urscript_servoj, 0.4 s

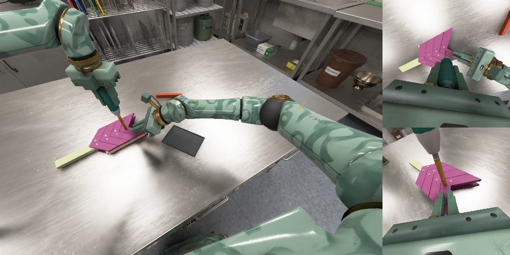R joints 76 21 -87 81 -101 27 -30, 589 71 44, 30 80 -52, 94 -35 0, 8. L joints 116 18 -106 71 -104 99 -1, 604 110 181, 0 0 -100, -34 -94 0, 30. Torso joints 233. Base. Head -18 52. Camera 183 -24 500, 59 -19 -79, -32 -95 0
servoj([1.3216, 0.3736, -1.5129, 1.4143, -1.7664, 0.4636, -0.5157]) # right
rq_move(236) # right
servoj([2.0315, 0.3151, -1.8580, 1.2330, -1.8166, 1.7360, -0.0127]) # left
rq_move(186) # left
set_torso([0.233])
set_base([0.000, 0.000, 0.0000])
set_head([-0.3214, 0.9062])

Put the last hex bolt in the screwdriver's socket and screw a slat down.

servoj([1.3228, 0.3701, -1.5156, 1.4081, -1.7654, 0.4687, -0.5178]) # right
rq_move(234) # right
servoj([2.0214, 0.3149, -1.8585, 1.2318, -1.8185, 1.7266, -0.0096]) # left
rq_move(254) # left
set_head([-0.3191, 0.9063])
